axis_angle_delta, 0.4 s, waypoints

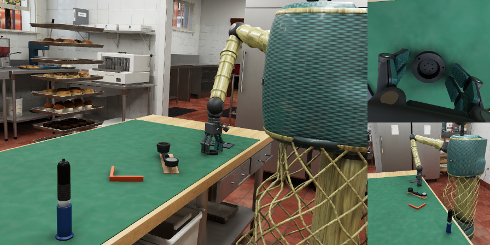R 389 -401 20, 0 0 -100, 65 76 0, 86. Base. Camera 323 1434 523, 12 -97 -20, -99 -13 5

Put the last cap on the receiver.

position: 0.0 0.1 0.0; gripper: 4.6
base: 0.0 0.0 0.0
